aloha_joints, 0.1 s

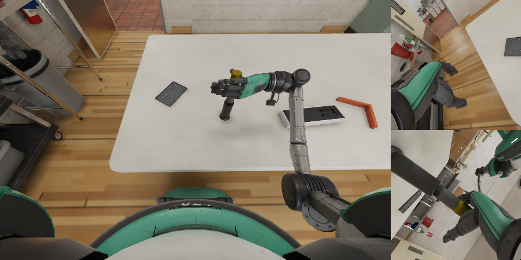R joints 25 14 4 94 99 -93 -159, 517 -102 175, 63 77 -6, -78 63 -4, 96, tips 15 -12 123, 22 106 124, 4 107 125, -12 107 122, -28 104 102. L joints 129 103 -91 127 -99 86 -147, 398 414 316, 0 0 -100, -98 -19 0, 76, tips 15 -1 125, 24 -92 126, 7 -93 125, -10 -40 66, -21 -39 60. Torso joints 222. Base. Head 0 52. Camera 137 0 493, 49 0 -87, 0 -100 0
[2.257, 1.802, -1.592, 2.210, -1.728, 1.506, -2.569, 0.79, 0.015, -0.001, 0.125, 0.024, -0.092, 0.126, 0.007, -0.093, 0.125, -0.010, -0.040, 0.066, -0.021, -0.039, 0.060, 0.432, 0.239, 0.076, 1.646, 1.733, -1.617, -2.767, 1.00, 0.015, -0.012, 0.123, 0.022, 0.106, 0.124, 0.004, 0.107, 0.125, -0.012, 0.107, 0.122, -0.028, 0.104, 0.102, 0.222, 0.000, 0.000, 0.000, 0.000, 0.909]

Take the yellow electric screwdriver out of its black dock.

[2.257, 1.802, -1.592, 2.211, -1.728, 1.506, -2.569, 0.79, 0.015, -0.001, 0.125, 0.024, -0.092, 0.126, 0.007, -0.092, 0.125, -0.010, -0.040, 0.066, -0.021, -0.039, 0.060, 0.444, 0.233, 0.066, 1.632, 1.725, -1.610, -2.770, 1.00, 0.015, -0.012, 0.123, 0.021, 0.106, 0.124, 0.004, 0.107, 0.125, -0.012, 0.107, 0.121, -0.028, 0.104, 0.102, 0.222, 0.000, 0.000, 0.000, 0.002, 0.909]
